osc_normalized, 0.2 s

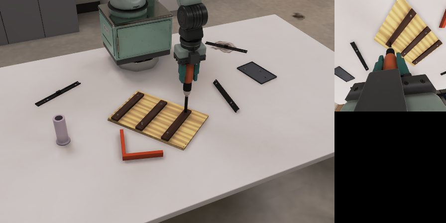R 447 19 176, -1 1 -100, -11 -99 0, 35. Camera 1382 -508 884, -70 34 -63, 42 91 2

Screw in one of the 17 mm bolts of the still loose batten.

[-0.003, 0.004, -0.003, 0.000, 0.000, 0.000, 1.00]
